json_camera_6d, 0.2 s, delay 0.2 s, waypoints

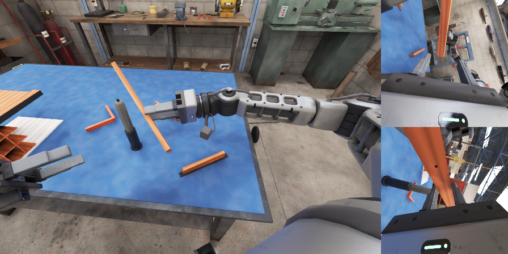R -105 -36 406, -99 15 -2, -3 -30 -95, 34. L -242 61 305, 83 -35 44, 30 -38 -87, 65. Base. Head -23 45. Camera 1266, 0 -71 -71
{"right": {"position": [-0.105, -0.036, 0.406], "rotation": [0.154, 0.940, -0.305, -0.025, -0.304, -0.952], "gripper": 0.034}, "left": {"position": [-0.242, 0.061, 0.305], "rotation": [-0.474, -0.856, 0.209, 0.302, -0.380, -0.874], "gripper": 0.065}, "base": [0.000, 0.000, 0.000], "head": [-0.409, 0.784]}

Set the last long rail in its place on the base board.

{"right": {"position": [-0.131, -0.023, 0.360], "rotation": [0.138, 0.953, -0.270, 0.182, -0.293, -0.939], "gripper": 0.000}, "left": {"position": [-0.213, 0.051, 0.315], "rotation": [-0.532, -0.833, 0.150, 0.200, -0.295, -0.934], "gripper": 0.061}, "base": [0.000, 0.000, 0.000], "head": [-0.409, 0.784]}
